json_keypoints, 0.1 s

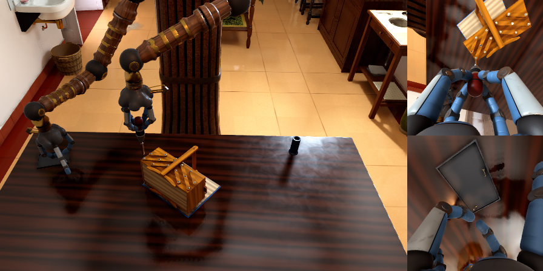R 541 -602 814, -8 14 -99, -49 86 16, 10, tips 0 -14 162, 146 0 157, 0 15 163, -146 0 158. L 676 -183 1121, -3 -2 -100, 49 87 -3, 28, tips 0 23 178, 22 0 177, 1 -24 178, -24 0 178. Base. Camera 1720 48 1982, -75 2 -66, 1 100 2
{"right": {"points": [551.1, -618.8, 932.0, 548.3, -615.2, 811.2, 533.8, -589.6, 816.0], "thumb": [0.0, -14.4, 162.3], "index": [146.0, 0.1, 157.5], "middle": [0.3, 15.0, 163.1], "ring": [-145.8, -0.1, 157.8]}, "left": {"points": [679.8, -180.7, 1241.1, 687.7, -162.4, 1120.4, 664.5, -204.1, 1121.9], "thumb": [0.0, 23.2, 177.5], "index": [22.3, -0.2, 177.3], "middle": [0.6, -24.2, 178.1], "ring": [-23.8, -0.3, 177.8]}, "base": [0.0, 0.0, 0.000]}

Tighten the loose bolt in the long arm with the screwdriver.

{"right": {"points": [551.0, -618.7, 932.1, 548.1, -615.0, 811.3, 533.8, -589.7, 816.0], "thumb": [0.0, -13.8, 162.3], "index": [146.9, 0.0, 157.3], "ring": [-145.4, -0.1, 157.9]}, "left": {"points": [678.1, -180.3, 1235.7, 682.3, -168.6, 1115.2, 666.5, -197.1, 1116.3], "thumb": [2.0, -4.8, 159.5], "index": [-15.2, 1.0, 150.8], "middle": [-0.4, 17.9, 148.0], "ring": [13.3, -1.2, 151.9]}, "base": [0.1, 0.1, 0.000]}
